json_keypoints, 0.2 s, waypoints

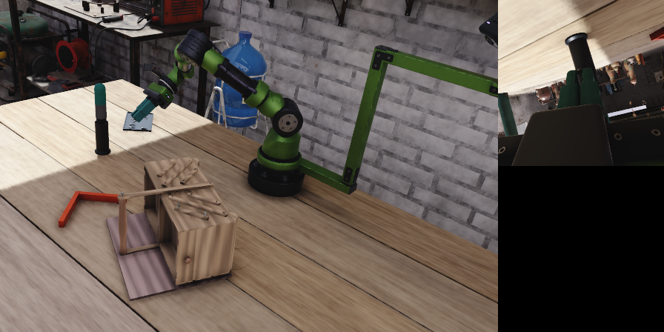R 166 -444 99, 79 -11 -60, 25 96 14, 6. Camera 1016 626 708, -71 -51 -49, -63 77 12
{"arm": {"points": [71.6, -430.5, 171.9, 163.0, -456.7, 97.6, 169.5, -431.6, 101.2]}}

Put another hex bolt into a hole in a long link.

{"arm": {"points": [97.4, -418.3, 189.2, 190.3, -424.1, 112.9, 192.1, -404.3, 116.2]}}
